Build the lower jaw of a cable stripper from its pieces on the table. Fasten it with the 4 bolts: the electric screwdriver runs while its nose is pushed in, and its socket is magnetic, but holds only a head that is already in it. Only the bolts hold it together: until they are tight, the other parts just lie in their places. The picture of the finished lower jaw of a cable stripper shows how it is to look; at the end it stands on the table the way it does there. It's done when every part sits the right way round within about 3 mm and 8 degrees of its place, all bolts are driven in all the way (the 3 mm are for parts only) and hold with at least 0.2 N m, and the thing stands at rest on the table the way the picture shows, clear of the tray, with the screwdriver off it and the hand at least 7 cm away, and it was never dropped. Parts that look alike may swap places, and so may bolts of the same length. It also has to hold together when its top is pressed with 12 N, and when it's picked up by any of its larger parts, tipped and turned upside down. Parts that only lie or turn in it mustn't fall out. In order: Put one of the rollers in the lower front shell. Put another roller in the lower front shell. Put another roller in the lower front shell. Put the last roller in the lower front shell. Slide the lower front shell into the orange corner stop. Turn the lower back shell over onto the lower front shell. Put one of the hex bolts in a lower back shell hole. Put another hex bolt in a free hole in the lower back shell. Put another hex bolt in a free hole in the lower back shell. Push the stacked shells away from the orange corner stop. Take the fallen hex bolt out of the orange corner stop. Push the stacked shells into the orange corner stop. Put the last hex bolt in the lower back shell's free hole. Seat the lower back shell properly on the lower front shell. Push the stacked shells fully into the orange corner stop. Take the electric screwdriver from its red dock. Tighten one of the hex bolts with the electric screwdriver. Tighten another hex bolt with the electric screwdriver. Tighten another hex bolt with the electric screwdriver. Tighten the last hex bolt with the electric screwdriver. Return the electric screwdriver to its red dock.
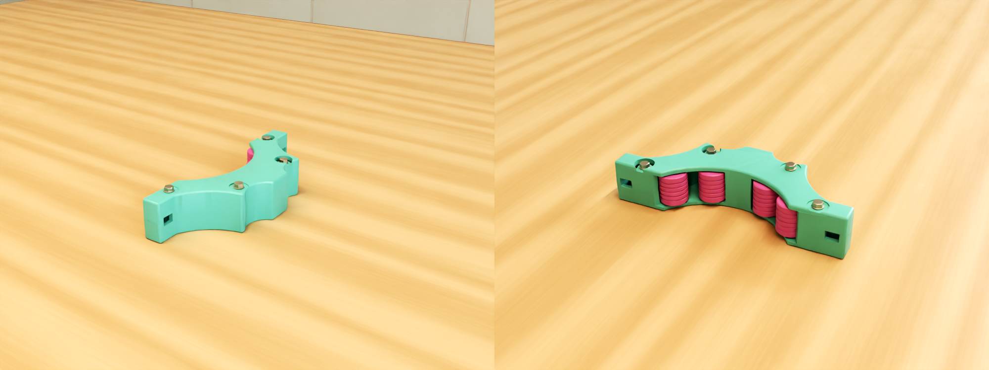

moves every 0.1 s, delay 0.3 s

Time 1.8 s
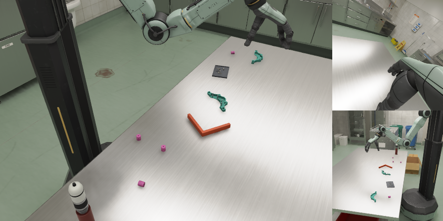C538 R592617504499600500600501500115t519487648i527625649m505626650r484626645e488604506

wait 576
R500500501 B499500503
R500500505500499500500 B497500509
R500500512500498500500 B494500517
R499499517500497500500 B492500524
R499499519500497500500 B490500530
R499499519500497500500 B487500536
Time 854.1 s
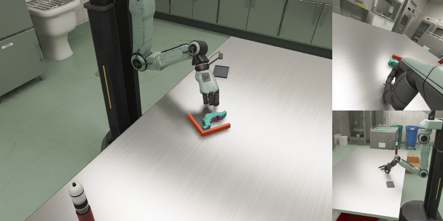C538 R550695508519598500511498401000t522548628i526563630m508553580r487550571e464676579

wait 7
Ri500498500
hold
hold
Ri500498499
hold
hold
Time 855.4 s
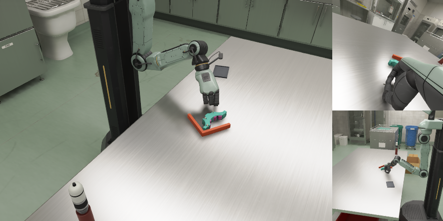C538 R550695508519598500511498401000t523548628i525563631m508553580r487550571e464676579

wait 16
R500500500i500499499
R500496500t500502499r500500501
R501490500500499501500t500501499i500499500m500500501
R502481499500498501500m500500502r500499502
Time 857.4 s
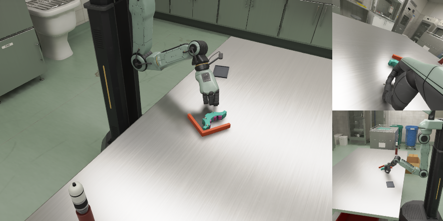C538 R550695508519598500511498401000t523548628i525563631m508553580r487550571e464676579

R504474497499496502500m500499503r500499502
R507471493499493505500m500499503r500499502
R510471490499489507500r500500502
R512473489498486508500t500501500m500500502r500500502
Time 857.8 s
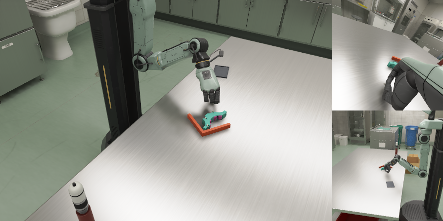C538 R550689508517598500513498401000t522547628i525563631m508553582r487550573e468677576

R513474488498485509500i500500499
R515474488497485509500
R515474487496485509500i500499500m500500501r500500501
R514474487496484508500
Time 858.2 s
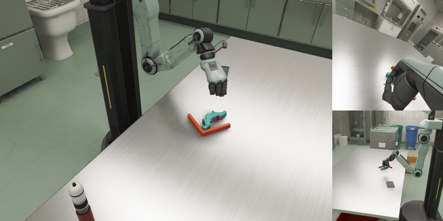C538 R554677504507600499531497405000t522547628i525563631m508552585r487549575e483676567

R513474487496484508500
R514475487495485508500
R515477488495485507500
R514477488494484507500
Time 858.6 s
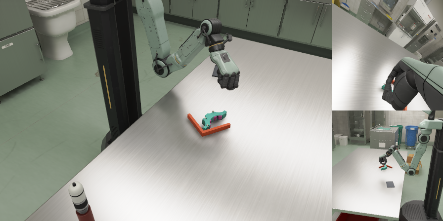C538 R560665498494600494553498415000t522548629i525563631m508552586r487549576e498673556

R512477487493484506500
R512478487493485505500m500501501
R512479488493485505500
R512480488492485505500
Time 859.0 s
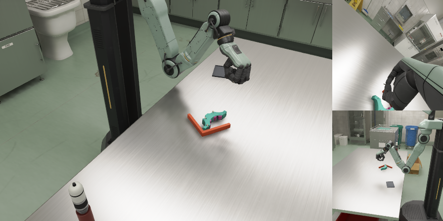C538 R566655492486597482572498431000t522548629i525563631m508552586r487549576e508667548

R511483488492484505500
R510484488492484504500
R509485489491485503500
R508488490491485503500
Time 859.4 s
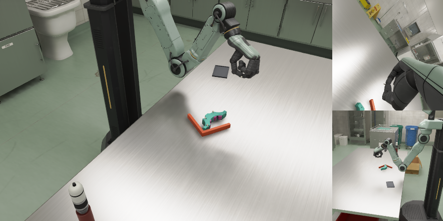C538 R571646486484593468587498450000t522548629i525563631m508553586r487549576e515663542

R508489489491484503500
R507491489491484502500
R507494490491484501500
R506496490491485500500
